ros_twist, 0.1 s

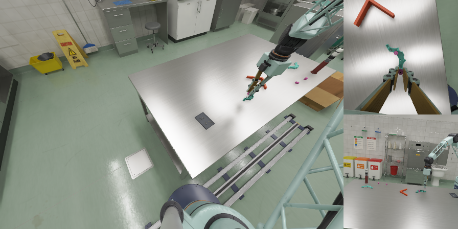R 848 179 95, -1 0 -100, -63 -77 0, 17. Base. Head 38 56. Camera 37 254 666, 44 35 -83, 62 -79 0

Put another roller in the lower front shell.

twist: {linear: {x: 0.025, y: -0.013, z: -0.070}, angular: {x: -0.02, y: 0.01, z: 0.33}}
gripper: {position: 0.009}
cmd_vel: {linear: {x: 0.000, y: 0.000}, angular: {z: 0.00}}
head: {pan: 0.00, tilt: 0.00}
